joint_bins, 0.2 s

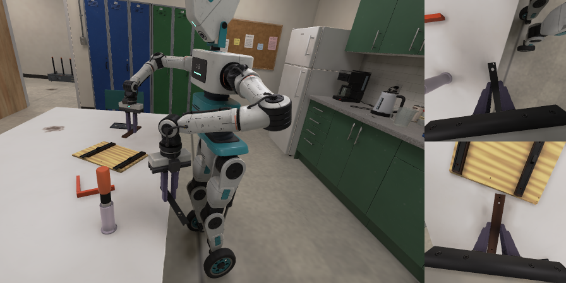R joints 89 55 -115 103 -97 65 -7, 431 -289 71, 0 0 -100, 84 -54 0, 26. L joints 48 80 -68 113 76 -75 132, 359 400 91, 0 0 -100, -99 -16 0, 20. Torso joints 408. Base. Camera 504 1009 578, -39 -83 -40, -92 38 11

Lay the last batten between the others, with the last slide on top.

129 102 132 115 135 130 148 0 129 129 129 129 129 126 128 0 125 128 128 128
